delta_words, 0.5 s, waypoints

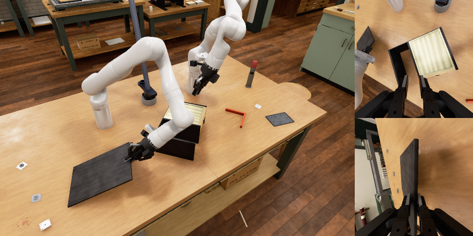R -191 802 629, -75 64 -16, 62 77 14, 12. L 108 606 885, -37 93 -3, 55 25 80, 24. Camera 932, 1 66 75, 100 -2 0

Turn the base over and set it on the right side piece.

R left 59 up 92 near 13 tipaway 1 tipright 6 close 12 L left 96 up 5 near 62 tipaway 5 ccw 18 tipleft 23 close 1
